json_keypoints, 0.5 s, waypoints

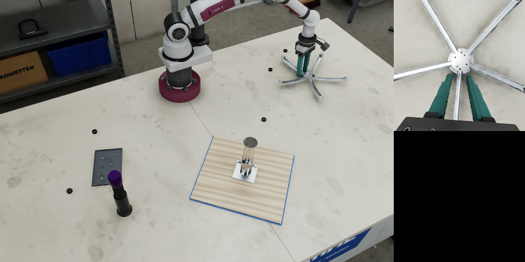R 143 505 16, 10 3 -99, 27 -96 0, 31. Camera 1041 -421 1014, -59 28 -75, 43 90 0
{"arm": {"points": [130.9, 501.9, 135.7, 136.1, 530.1, 16.4, 150.0, 480.8, 16.4]}}

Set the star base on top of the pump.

{"arm": {"points": [132.3, 502.5, 145.0, 137.5, 530.1, 25.7, 151.2, 481.8, 25.6]}}
